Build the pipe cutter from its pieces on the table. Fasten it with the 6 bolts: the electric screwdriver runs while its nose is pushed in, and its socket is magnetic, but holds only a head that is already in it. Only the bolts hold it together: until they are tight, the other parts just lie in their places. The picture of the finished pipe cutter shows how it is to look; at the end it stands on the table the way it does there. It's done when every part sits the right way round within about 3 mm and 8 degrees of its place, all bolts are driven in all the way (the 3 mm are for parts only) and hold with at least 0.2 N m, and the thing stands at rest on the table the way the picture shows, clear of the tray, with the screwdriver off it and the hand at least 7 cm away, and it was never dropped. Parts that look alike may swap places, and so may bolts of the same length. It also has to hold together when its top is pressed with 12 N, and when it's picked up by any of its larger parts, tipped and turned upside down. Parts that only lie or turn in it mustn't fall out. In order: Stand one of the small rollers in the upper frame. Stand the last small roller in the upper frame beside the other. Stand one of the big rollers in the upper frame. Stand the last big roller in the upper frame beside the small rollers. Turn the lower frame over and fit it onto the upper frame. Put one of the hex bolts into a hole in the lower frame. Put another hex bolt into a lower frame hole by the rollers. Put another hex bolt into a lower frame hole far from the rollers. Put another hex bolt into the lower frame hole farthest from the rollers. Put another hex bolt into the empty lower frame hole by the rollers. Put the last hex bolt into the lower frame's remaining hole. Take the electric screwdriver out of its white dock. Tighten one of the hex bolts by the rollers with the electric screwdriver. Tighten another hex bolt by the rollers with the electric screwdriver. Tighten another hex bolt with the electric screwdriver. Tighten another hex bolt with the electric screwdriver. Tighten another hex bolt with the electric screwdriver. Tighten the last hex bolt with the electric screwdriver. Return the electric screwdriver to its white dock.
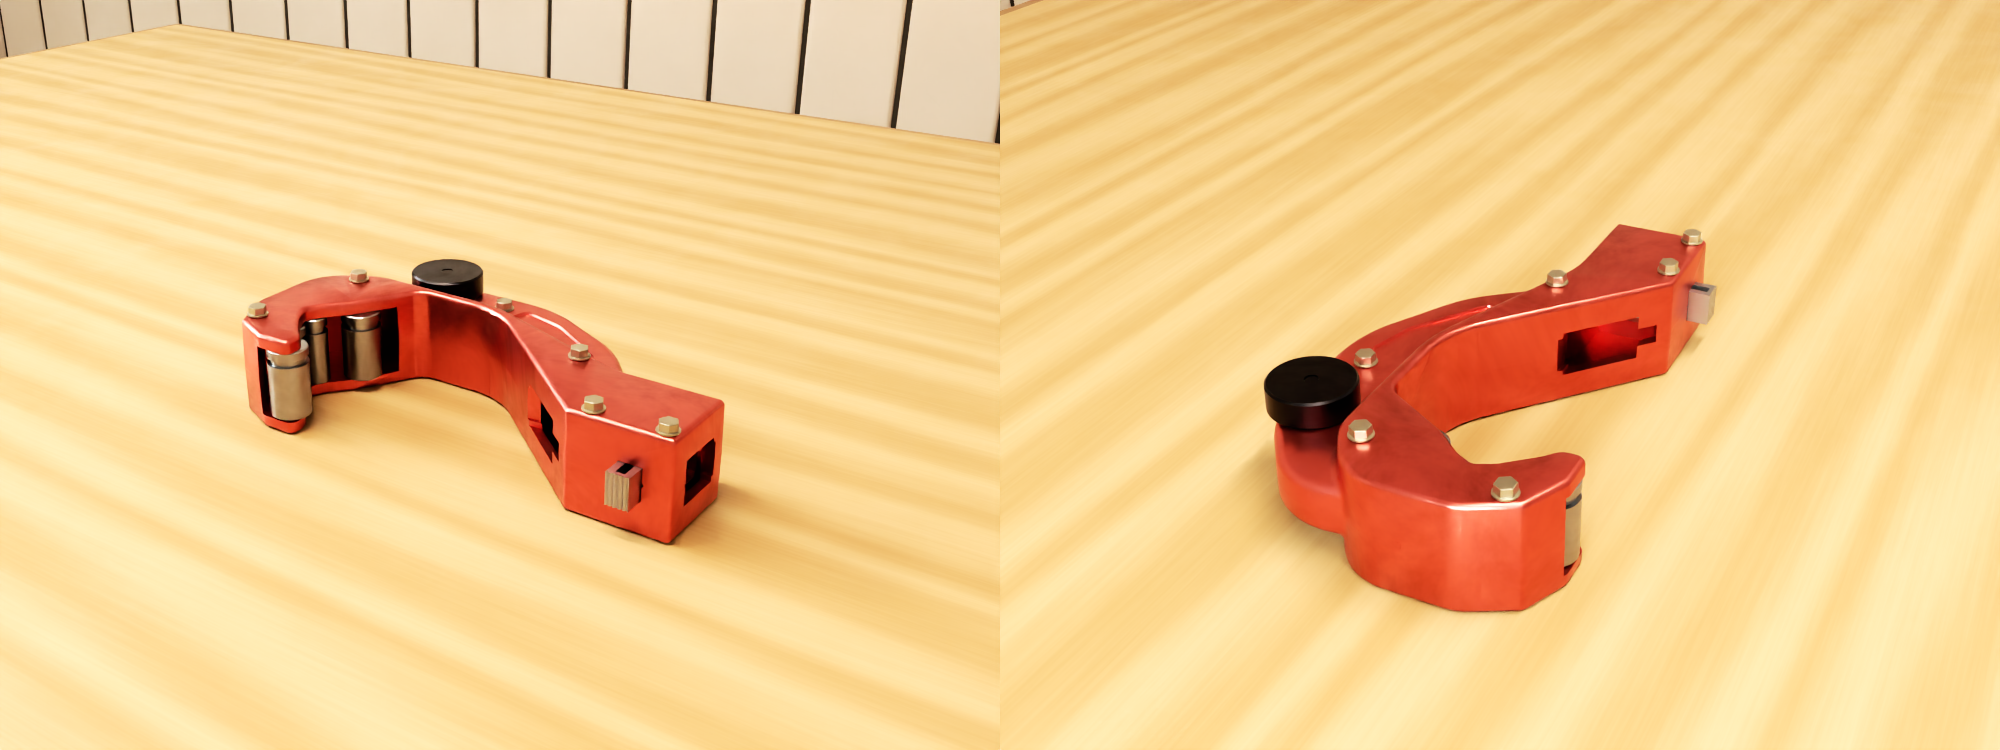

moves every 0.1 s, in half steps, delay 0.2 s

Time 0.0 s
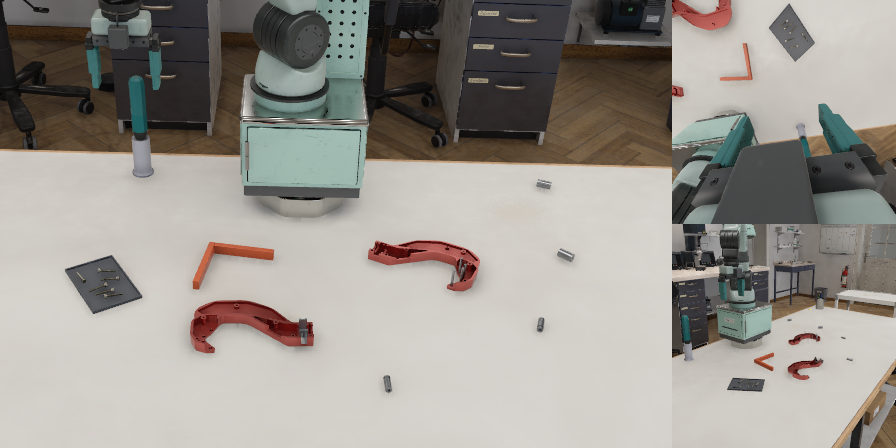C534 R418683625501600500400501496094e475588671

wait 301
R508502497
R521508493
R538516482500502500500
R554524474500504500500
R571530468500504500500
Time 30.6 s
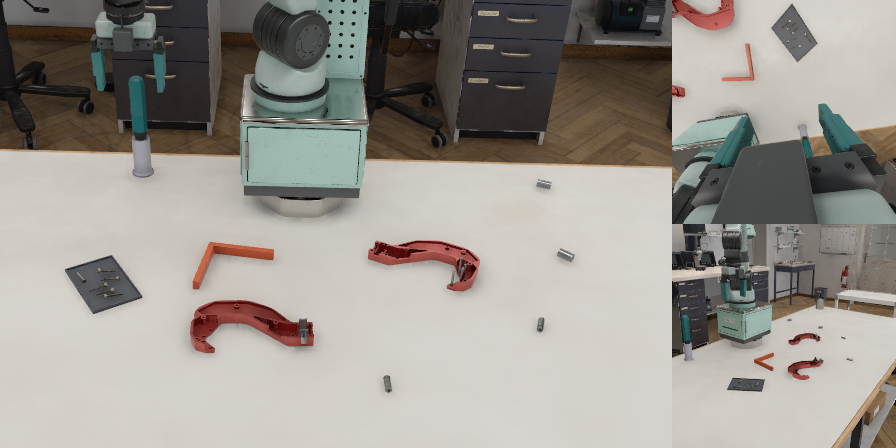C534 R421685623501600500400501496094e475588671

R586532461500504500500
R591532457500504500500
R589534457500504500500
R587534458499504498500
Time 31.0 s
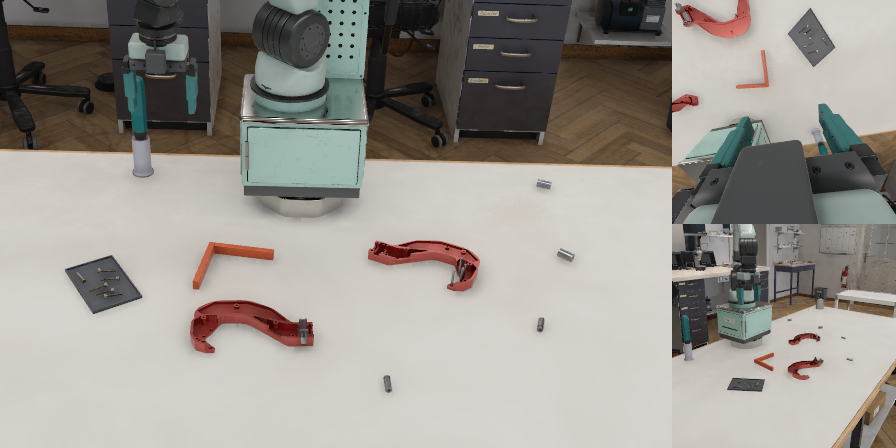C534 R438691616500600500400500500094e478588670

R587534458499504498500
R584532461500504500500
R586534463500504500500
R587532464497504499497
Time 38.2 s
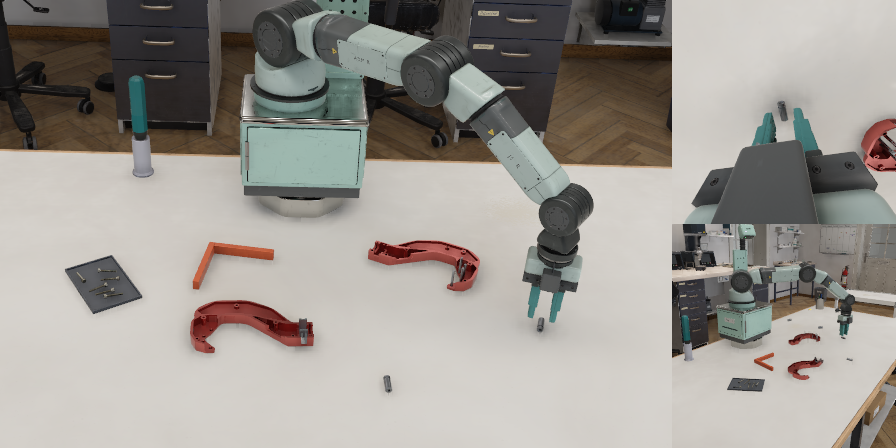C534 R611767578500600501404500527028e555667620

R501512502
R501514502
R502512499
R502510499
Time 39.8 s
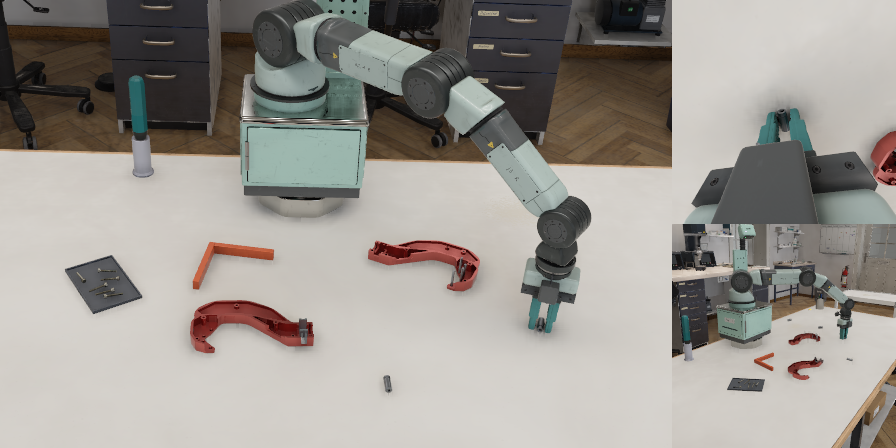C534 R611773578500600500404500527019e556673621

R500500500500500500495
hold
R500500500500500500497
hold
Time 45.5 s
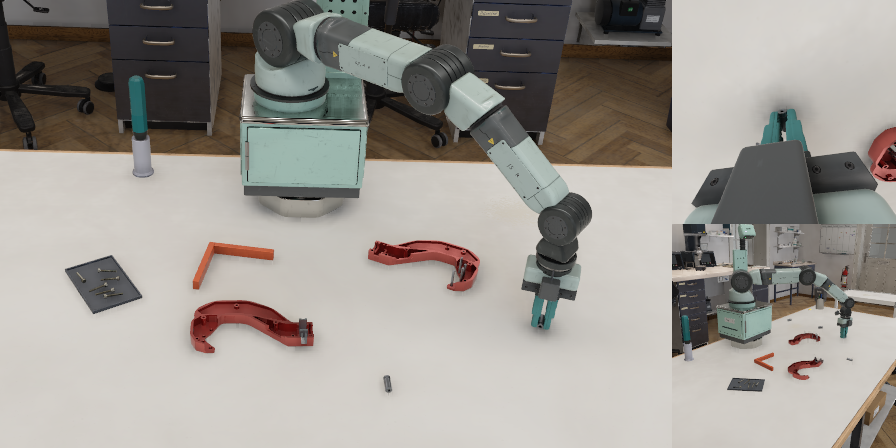C534 R611771578500600500404500527011e556671621

R475442501500492500500
R450452503500482500500e460420484
R424472506502474499500
R405488509502468499500
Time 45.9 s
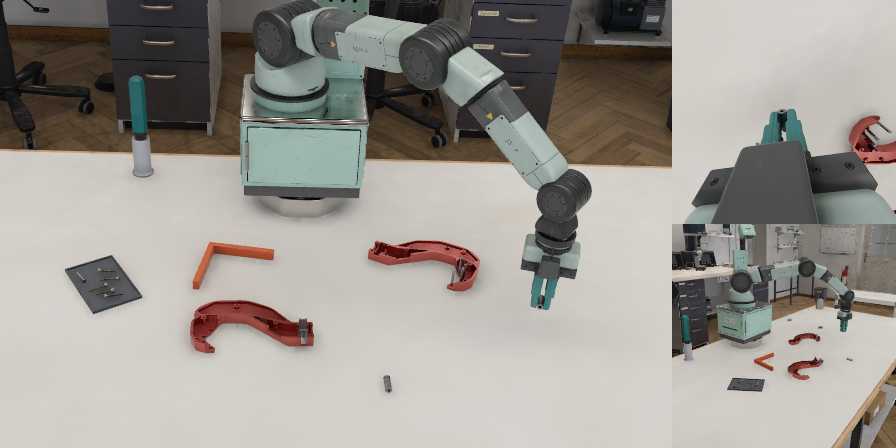C534 R608759578500600500403500523011e554659621

R402498512501468502500
R397502514501466502500
R397504514500466500500
R395506514500466500500
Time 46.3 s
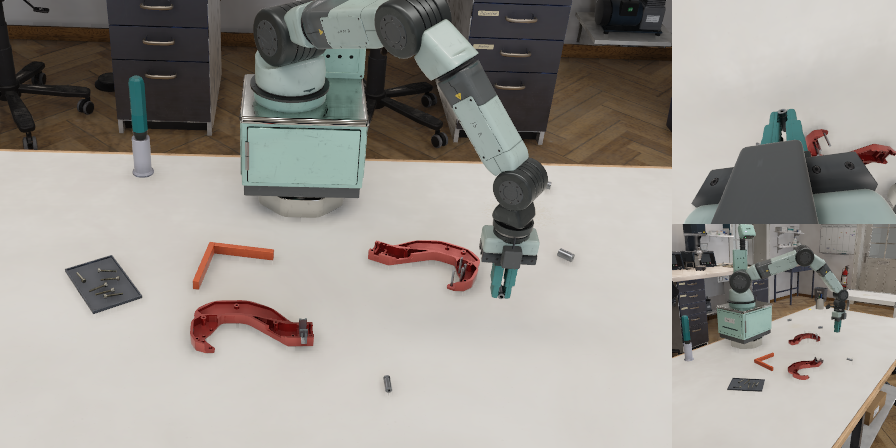C534 R591757580500600500400500503011e542643617

R402504516501466502500
R401504514501466502500
R397504509501466502500
R399502509500468500500
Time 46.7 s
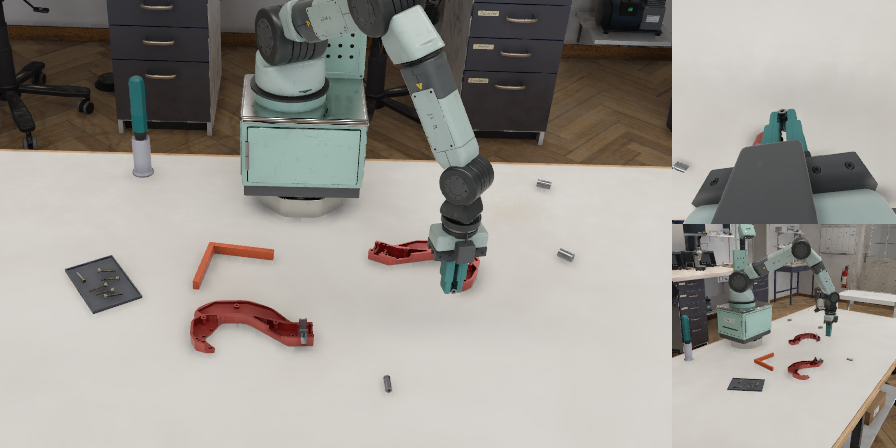C534 R566758584500600500404500473011e530634614

R395500510500466500500
R397502509501466502500
R397504509501466502500
R400504511500466500500
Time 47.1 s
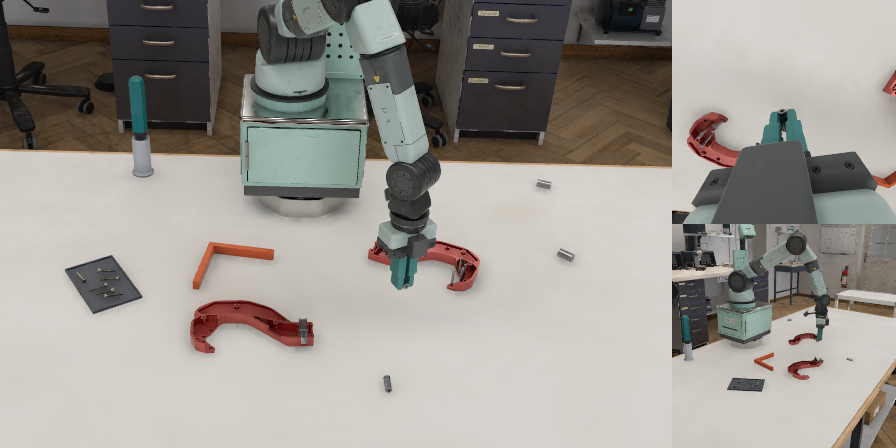C534 R543758586500600500414500450011e517627611

R400504512500468500500
R404508511501470502500
R414514508501472502500
R432526505503476501500
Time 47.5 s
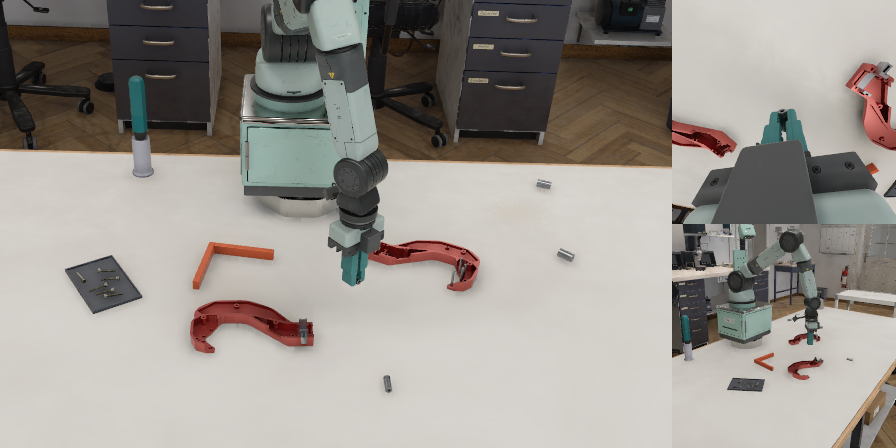C534 R521759588500600500429500430011e503624610

R451536505500484500500
R474536503500492500500
R490528501500496500500
R498516501
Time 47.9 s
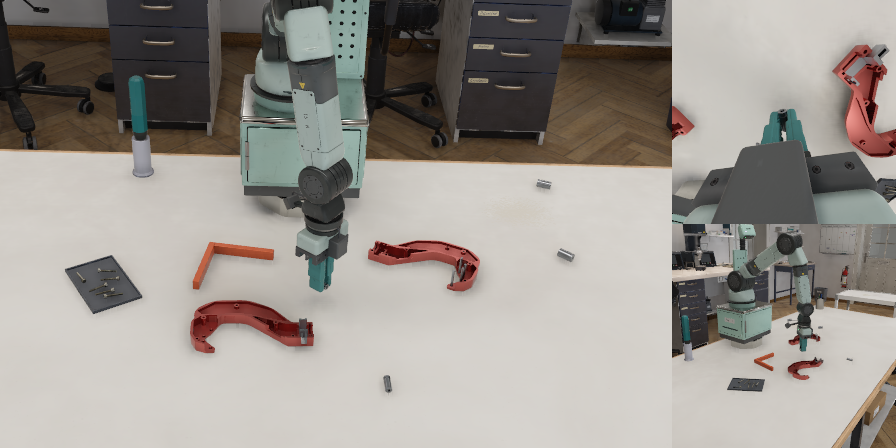C534 R508765590500600500440500420011e495627607

R500506500
hold
hold
hold
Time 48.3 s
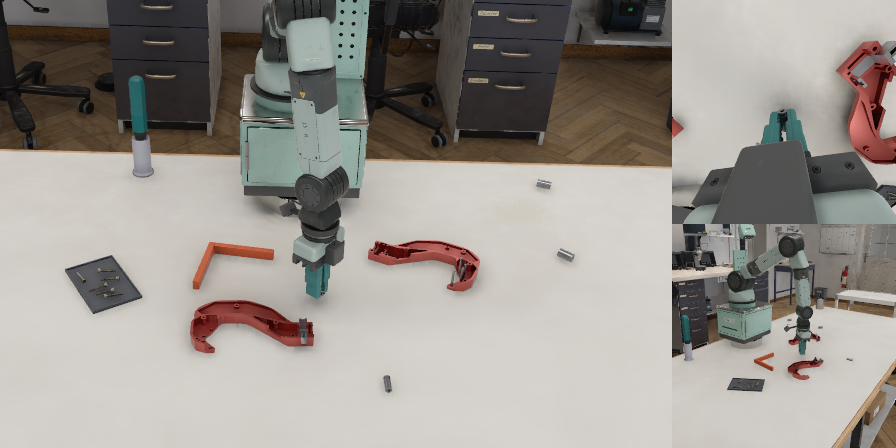C534 R507768590500600500441500419011e496630605

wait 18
R500502500
R502506499
R501510497
R501512497
R502512499
R500512500
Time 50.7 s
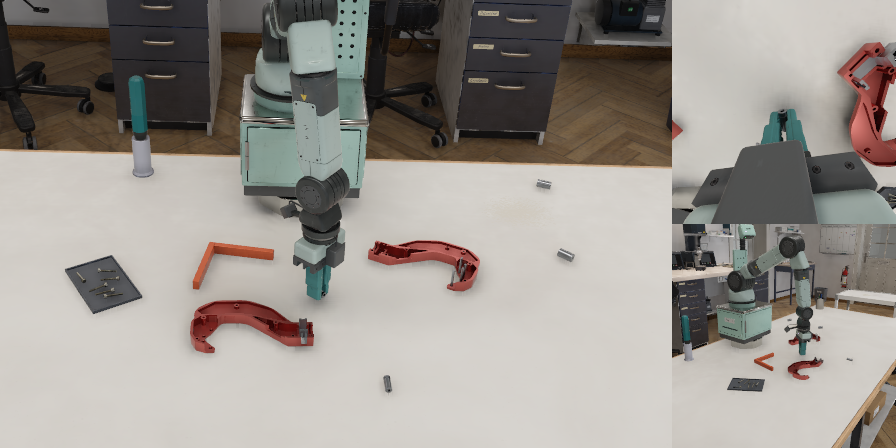C534 R508770590500600500441500419011e497631604

R498510501
R499510503
R501510502
R502508499
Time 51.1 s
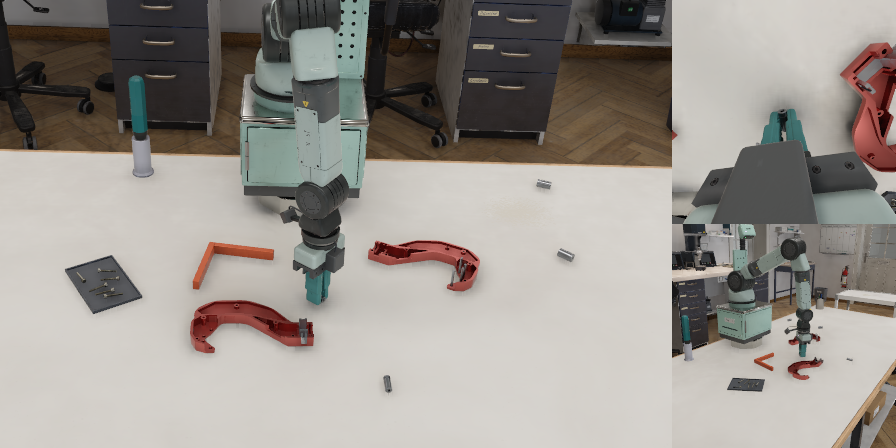C534 R508772589500600500441500419011e498633603

hold
R500500500
hold
hold
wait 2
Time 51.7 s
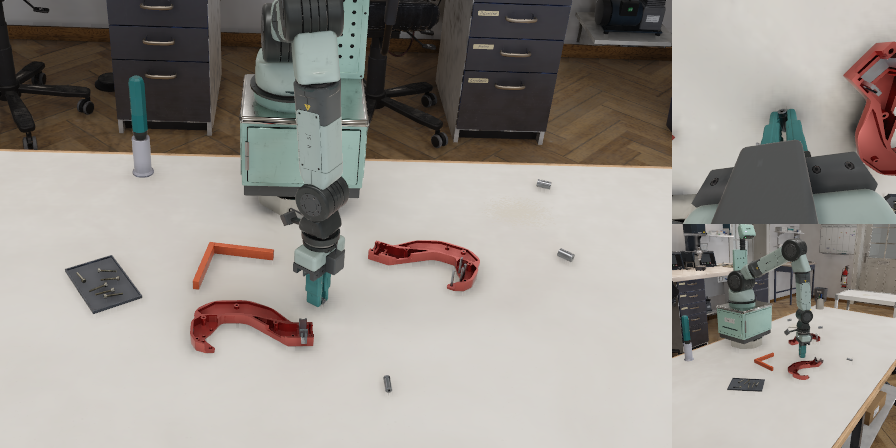C534 R508773590500600500441500419011e500634603

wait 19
R500500500500500500517
hold
hold
hold
hold
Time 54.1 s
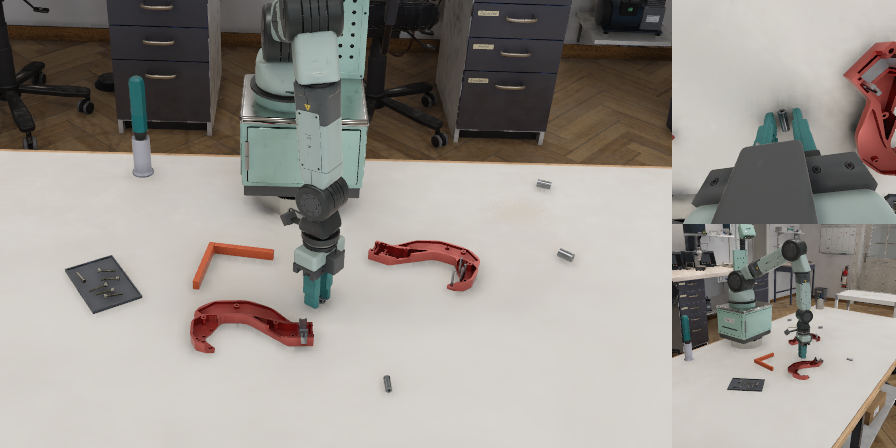C534 R508773590500600500441500419029e500634603

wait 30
R499492498
R499480498
R501466497500502500500
R501460497500506500500
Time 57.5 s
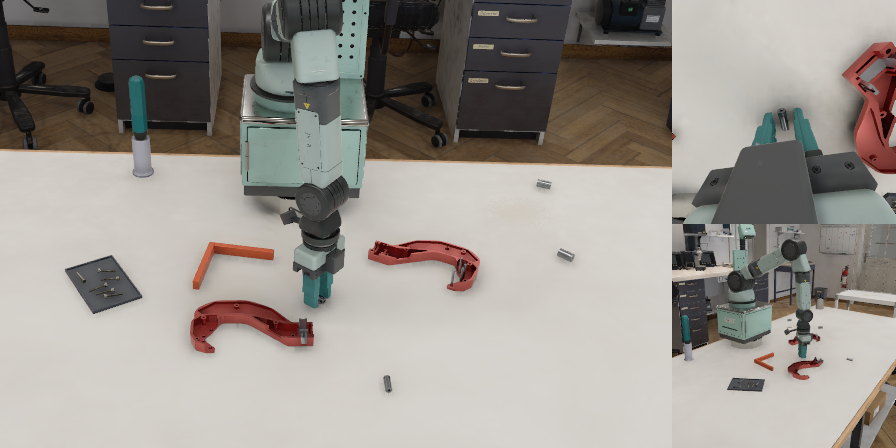C534 R508772590500600500441500419028e499634603

R501462497500518500500
R500466500500532500500
R501474502500544500500
R501480502500554500500
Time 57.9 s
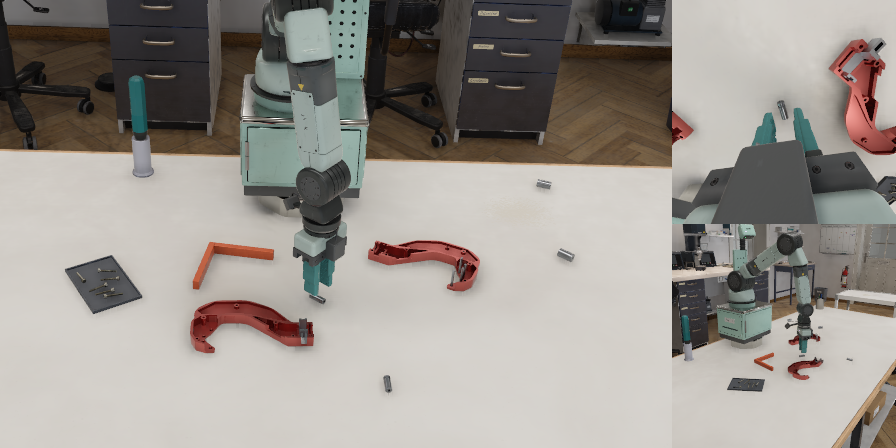C534 R508764589500600500434500425028e495627607

R503484501500560500500
R501484502500562500500
R501486502500562500500
R500484500500560500500
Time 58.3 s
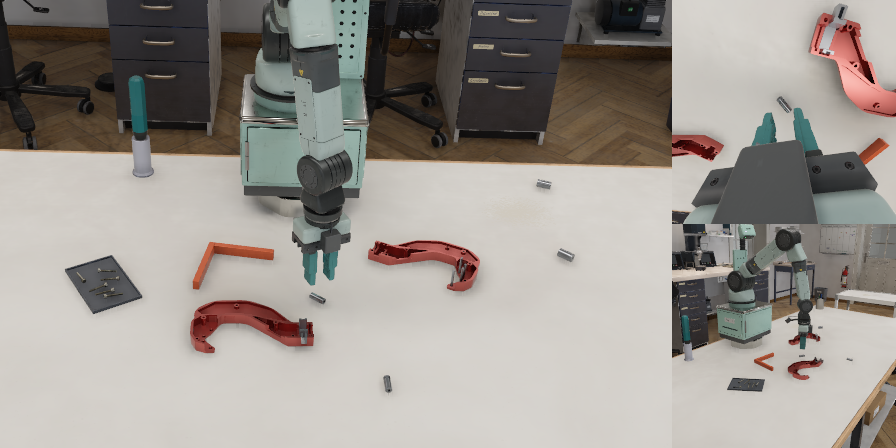C534 R508760590500600500409500458028e496623610

R500484500500560500500
R500486500500560500500
R500488500498560501500
R498488501498562501500
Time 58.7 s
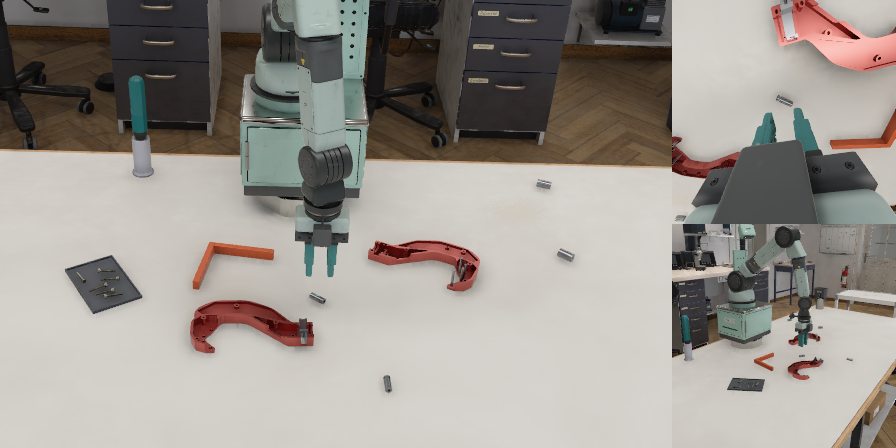C534 R508756590500600500400500503028e499620612

R500486500496560501500
R500486500496560501500
R500486500496560501500
R500488500497562503500
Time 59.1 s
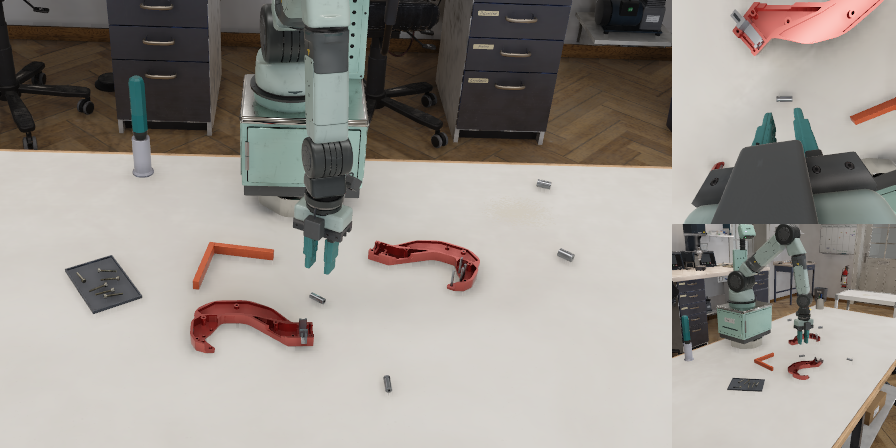C534 R508754590499600498410500543028e503617615

R500488500496560506500
R500488500496560506500
R501490502496560506500
R501490502496560508500
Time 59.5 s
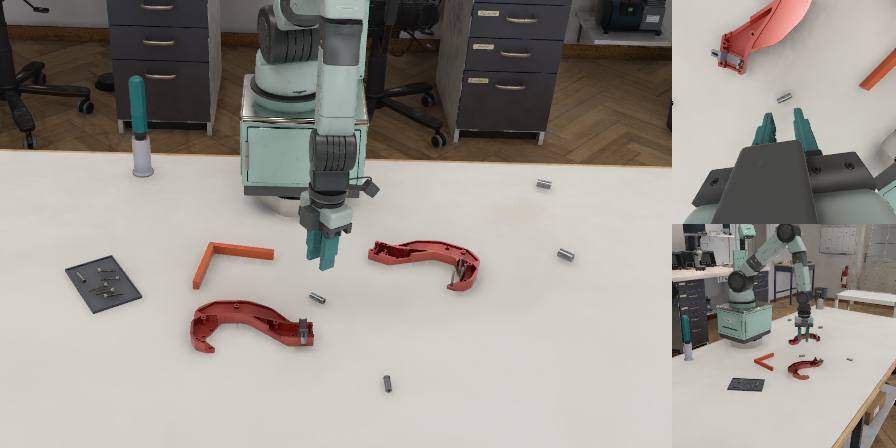C534 R508751590494600497443499582028e510615619

R501492502496560512500
R500492500497560514500e563514522
R499494498499558515500
R499496498500556519500
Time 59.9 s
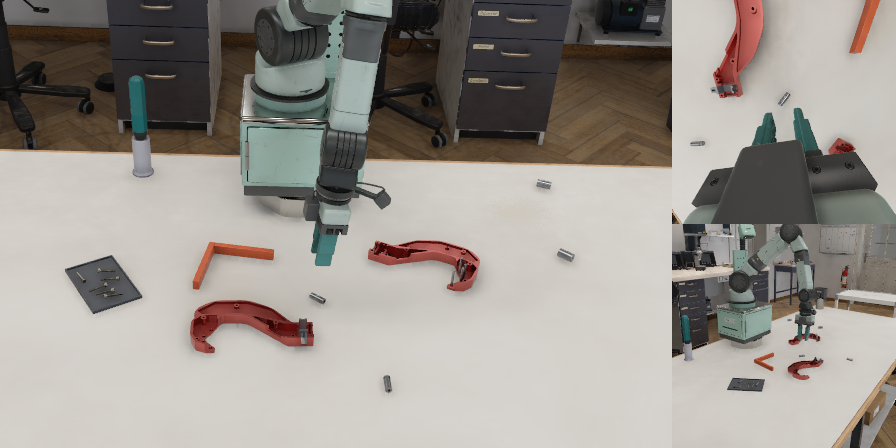C534 R508749590487599498480500598028e521616624

R499500498503554526500
R499504498507550531500
R500510500512544538500
R501518502517538543500
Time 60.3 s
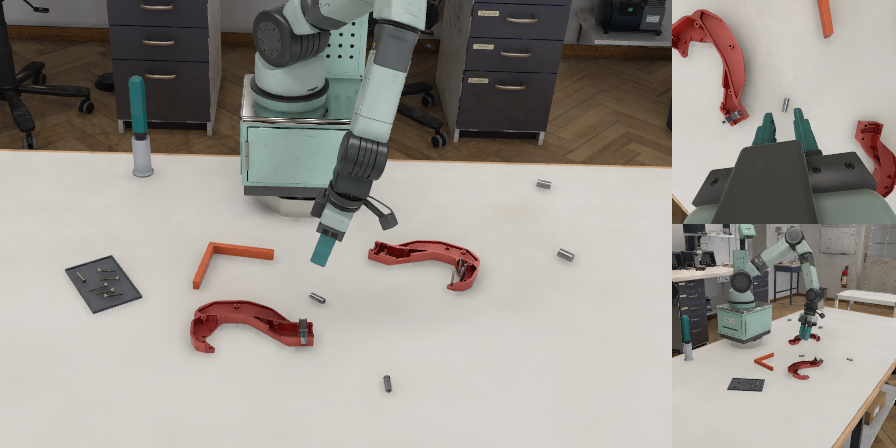C534 R508748590474596507522499597028e537622628

R499528503519530542500
R498536501520526537500
R496542501516518528500
R495550504514512521500
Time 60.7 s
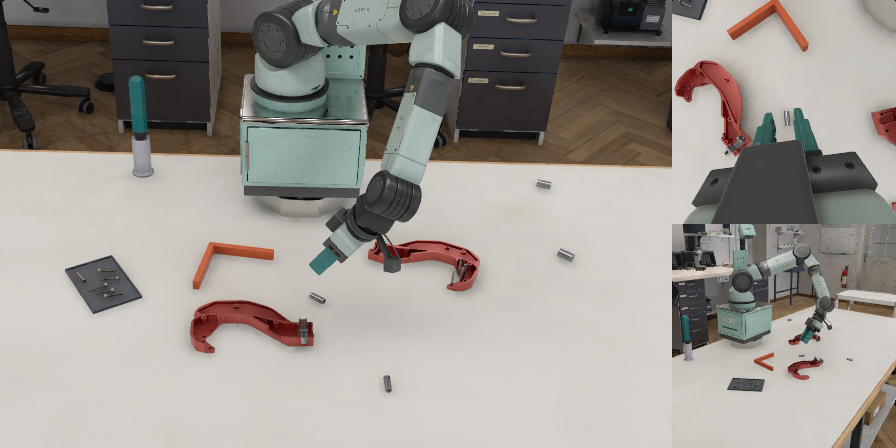C534 R508752590449581531552500586028e553643627

R497542503508508510500
R500528500
R502514499500500500500
R500506500
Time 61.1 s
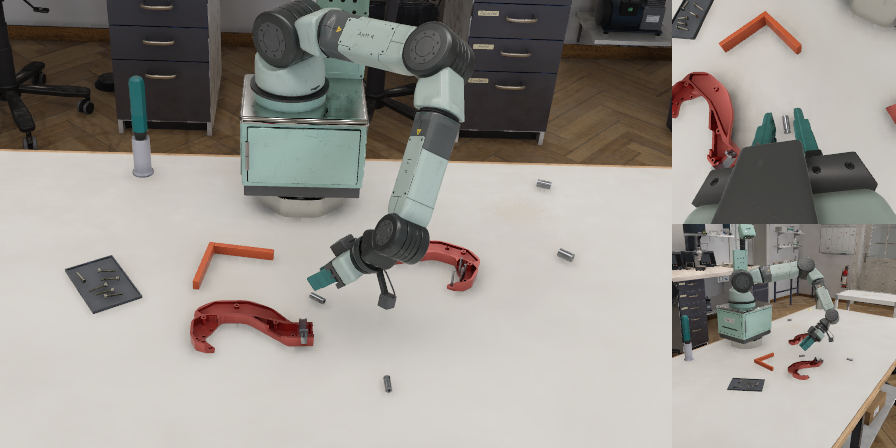C534 R508761590443571542559500581028e555661622

R500502500
hold
hold
hold
hold
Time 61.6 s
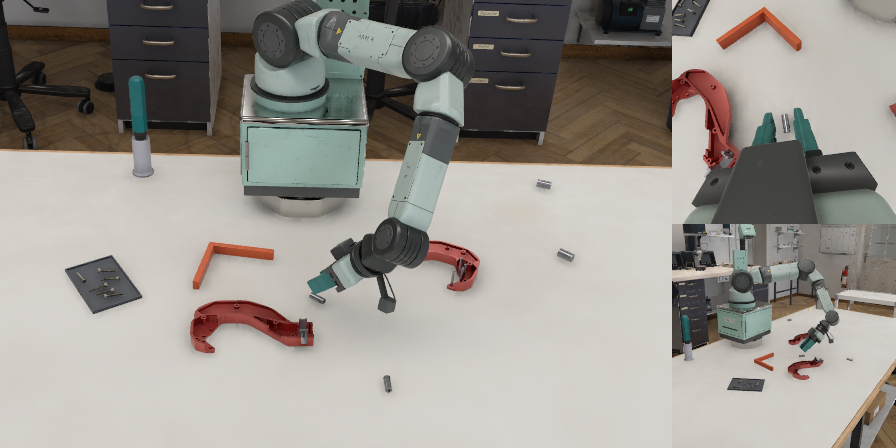C534 R508763590443571542559500581028e555663621

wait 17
R499504498
R499510498
R499512498
R499510498
R499510498
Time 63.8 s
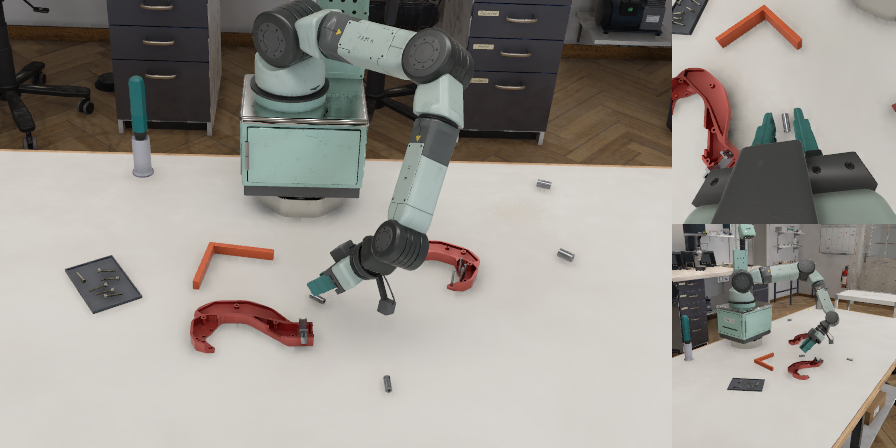C534 R508764590443571542559500581028e555664621

R500512500
R502512499
R502510499
R500510500
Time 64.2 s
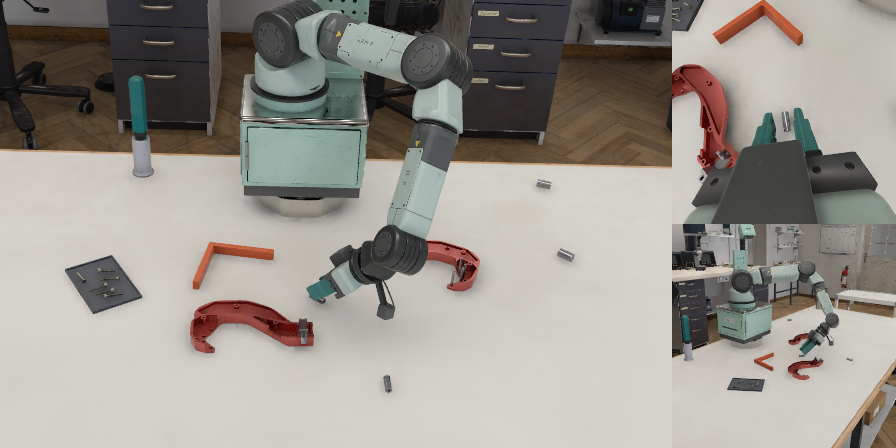C534 R508766590443571542559500581028e555666620

R501512502
R501512502
R500512500
hold
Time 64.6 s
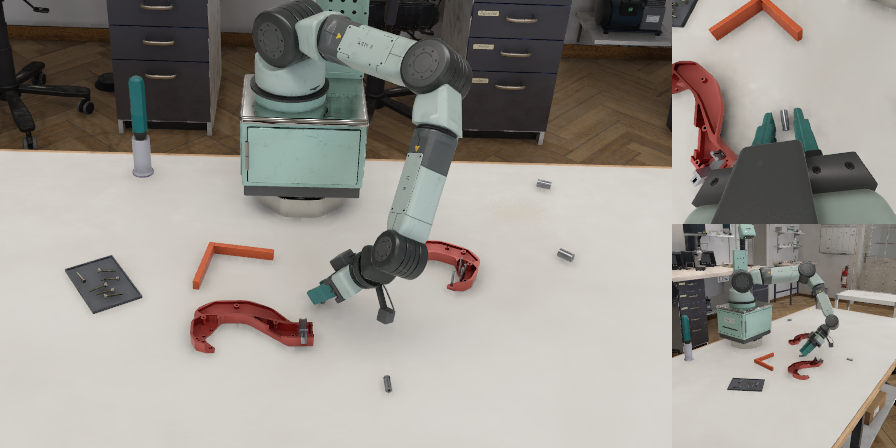C534 R508769590443571542559500581028e555668620

hold
R500500500500500500495
hold
hold
R500500500500500500495
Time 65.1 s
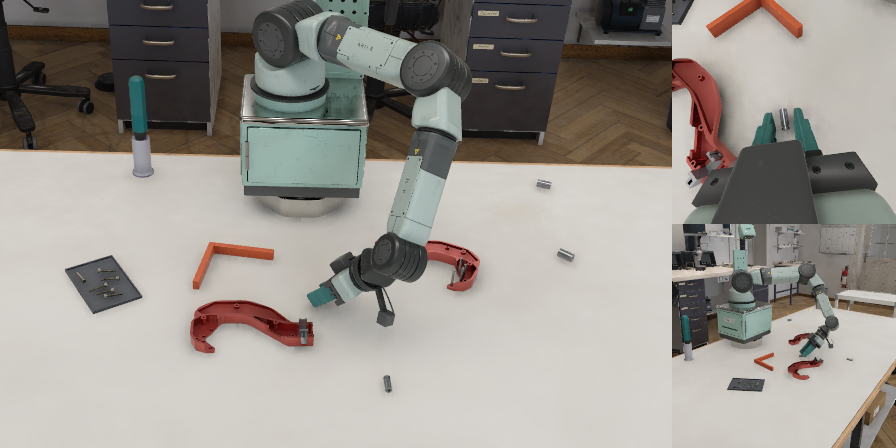C534 R508770590443571542559500581028e555669620

R500500500500500500495
R500500500500500500495
R500500500500500500495
R500500500500500500495
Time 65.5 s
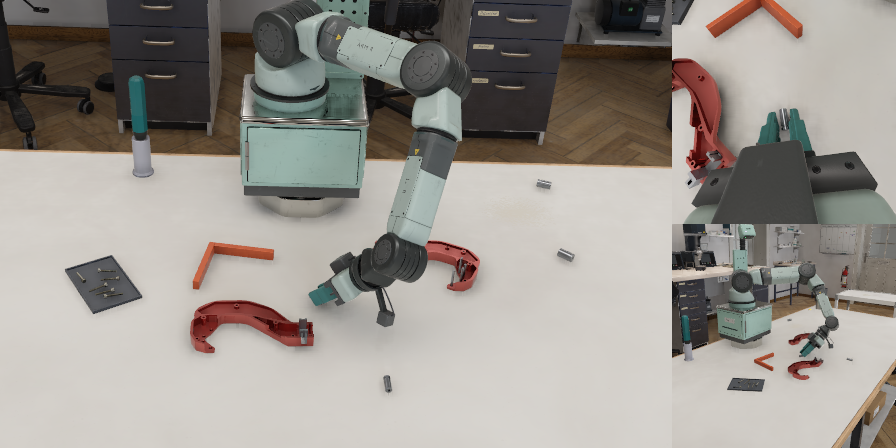C534 R508770590443571542559500581018e555669620

R500500500500500500496
R500500500500500500497
hold
R500500500500500500497
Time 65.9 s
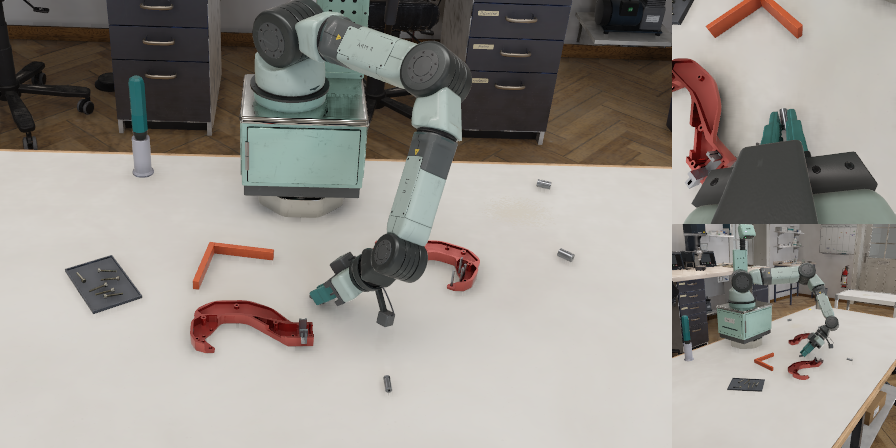C534 R508770590443571542559500581011e555669620

R500500500500500500497
R500500500500500500497
R500500500500500500497
R500500500500500500497
hold
hold
R500500500500500500497
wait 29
R500498500
R500490500
R499476498
R499460498
R497448499499500498500
R488444491495504491500
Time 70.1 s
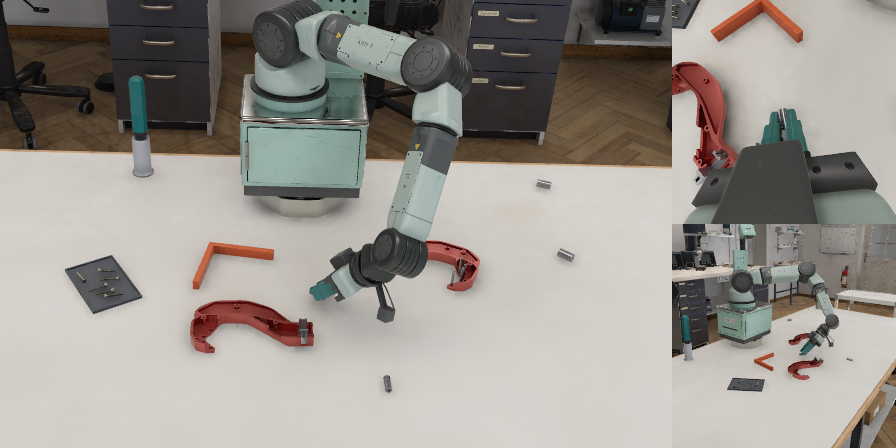C534 R508767590443571542559500581011e555667620

R477446483487508481500
R460458472477512470500
R449476465469516462500
R441486460464522460500
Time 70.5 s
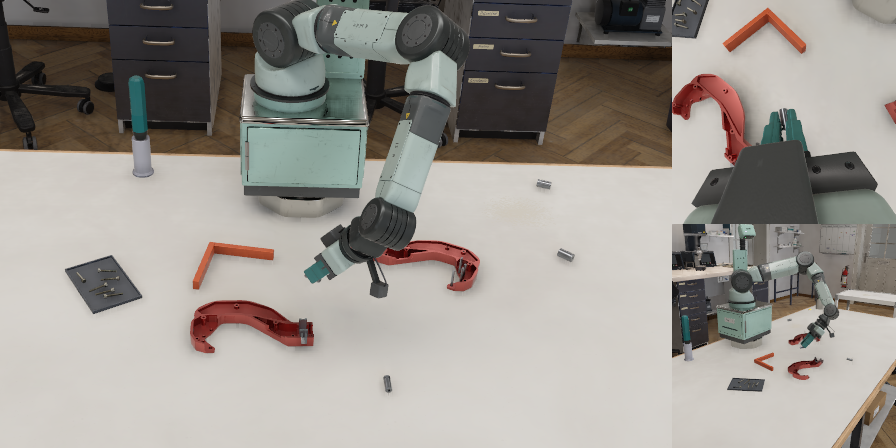C534 R504755587452579538562500579011e552654620

R443494461462528460500
R447494464461532463500
R447494464459538468500
R454494466461542474500
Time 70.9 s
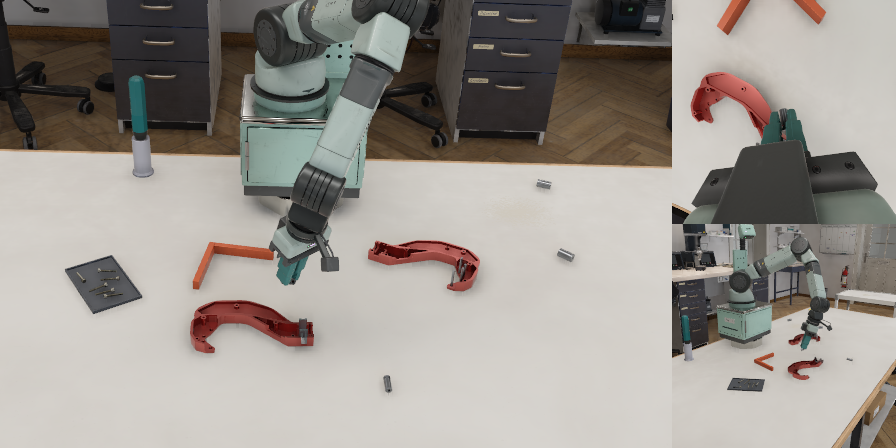C534 R494753580479595523573499569011e532635614

R454494466462544477500
R461498469464546483500
R467500474466546487500
R472500480473538490500e374480511
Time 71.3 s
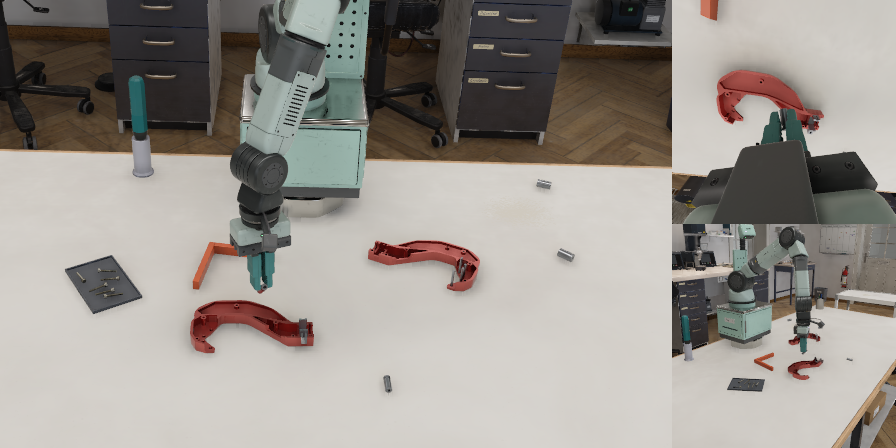C534 R481751571504600492592500539011e505623611

R479502495486526497500e386492513
R487502498489520500500e376502517
R487498488487520498500
R488496485486518497500
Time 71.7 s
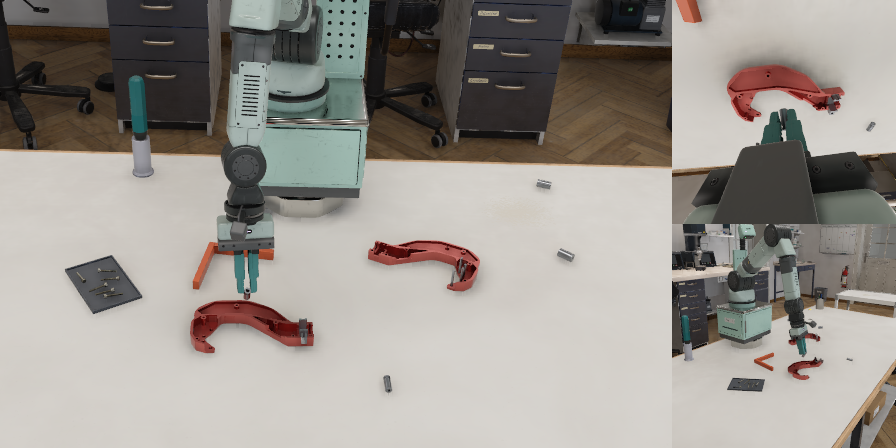C534 R476752569504597475599500515011e480619613

R487498488484522497500
R478496485478536499500
R469494479473548501500
R467494478470554504500
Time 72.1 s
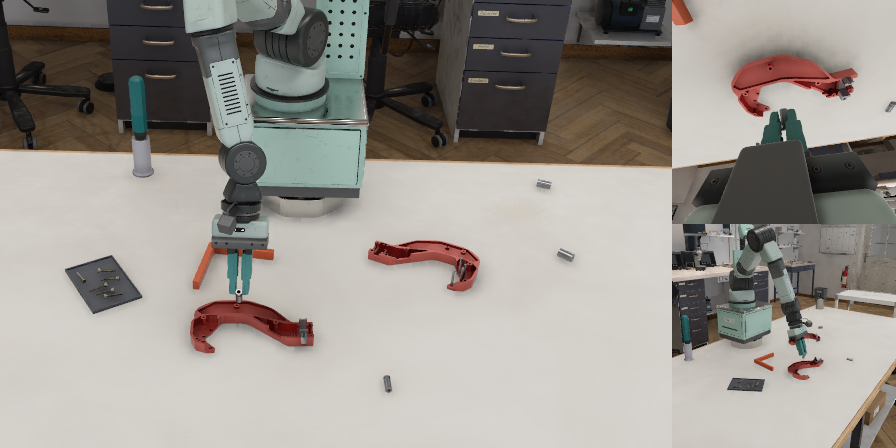C534 R473752566500594466600500501011e456623617

R467496478471556508500
R469500479472552512497
R472506480475552513500
R474518482479546514500
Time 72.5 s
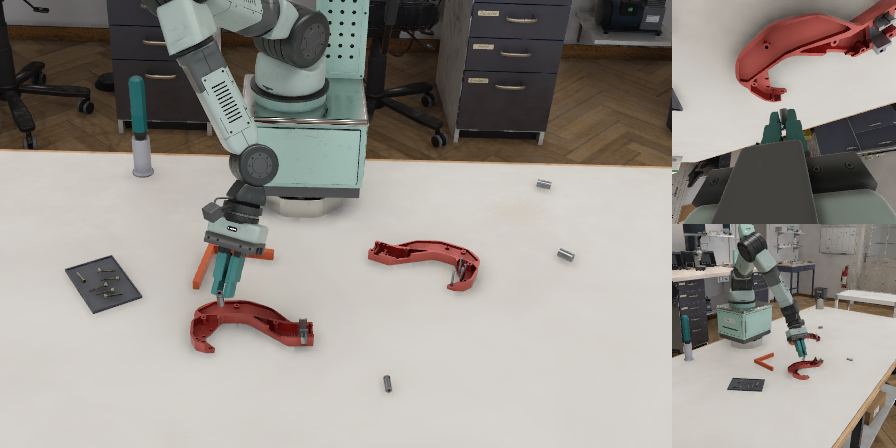C534 R465751562478584450591500459011e443632618

R479532484485536512500
R483544489491524510500
R489548493494514506500
R495540498
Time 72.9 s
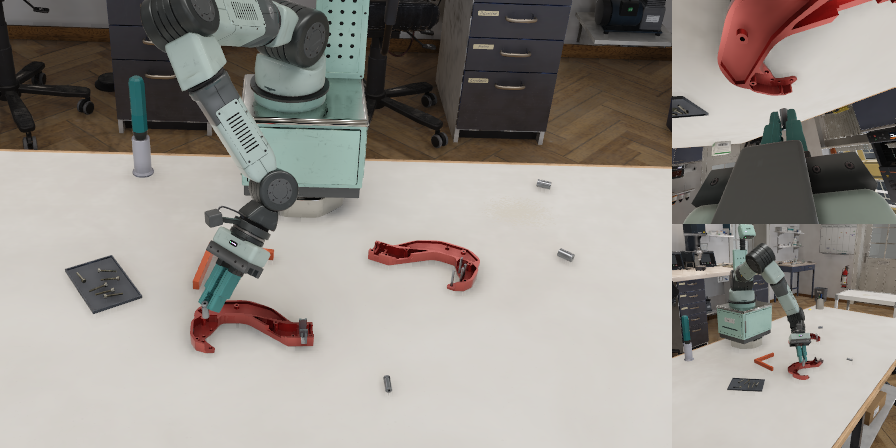C534 R461754558456574449575499434011e446643609

R497524499498502501500
R500512500
R500504500
hold
